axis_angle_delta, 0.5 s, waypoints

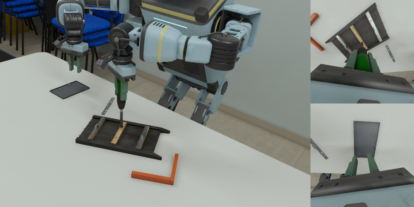R 423 -300 862, 0 0 -100, 27 -96 0, 30. L 528 74 925, 0 0 -100, -33 -94 0, 31. Base. Camera 1243 747 1461, -70 -51 -50, -62 78 8

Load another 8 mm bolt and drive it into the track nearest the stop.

right position: 0.0 0.0 0.0; rotation: 0.13 -0.96 0.24 0.1; gripper: 2.9
left position: 0.0 0.1 -0.2; rotation: -0.79 0.34 -0.51 0.1; gripper: 0.0
